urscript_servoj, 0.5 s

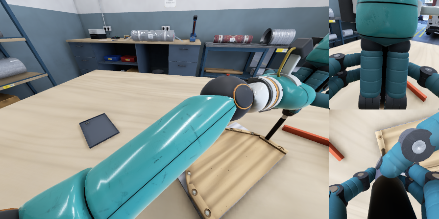R joints 87 65 -85 98 94 -75 -69, 475 -246 154, 0 0 -100, -49 87 0, 20, tips 0 -18 145, 12 19 147, -12 19 146. L joints 32 -9 -32 86 45 -26 54, 474 -246 200, 49 -87 -4, -87 -49 0, 51, tips 0 35 133, 12 -33 133, -12 -33 133. Torso joints 485. Base. Head 12 36. Camera 194 18 297, 79 16 -59, 20 -98 0
servoj([1.5233, 1.1345, -1.4855, 1.7102, 1.6386, -1.3146, -1.2046]) # right
rq_move(215) # right
set_thumb([0.000, -0.018, 0.145]) # right
set_index([0.012, 0.019, 0.147]) # right
set_middle([-0.012, 0.019, 0.146]) # right
servoj([0.5573, -0.1579, -0.5641, 1.4959, 0.7828, -0.4594, 0.9465]) # left
rq_move(152) # left
set_thumb([0.000, 0.035, 0.133]) # left
set_index([0.012, -0.033, 0.133]) # left
set_middle([-0.012, -0.033, 0.133]) # left
set_torso([0.485])
set_base([0.000, 0.000, 0.0000])
set_head([0.2052, 0.6290])

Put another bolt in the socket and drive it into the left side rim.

servoj([1.5219, 1.1357, -1.4853, 1.7112, 1.6380, -1.3119, -1.2049]) # right
rq_move(246) # right
set_thumb([0.000, -0.004, 0.140]) # right
set_index([0.012, 0.004, 0.142]) # right
set_middle([-0.012, 0.012, 0.144]) # right
servoj([0.5811, -0.1599, -0.5829, 1.4427, 0.8304, -0.3877, 0.9121]) # left
rq_move(169) # left
set_thumb([0.000, 0.032, 0.129]) # left
set_index([0.012, -0.028, 0.131]) # left
set_middle([-0.012, -0.028, 0.131]) # left
set_head([0.2039, 0.6290])
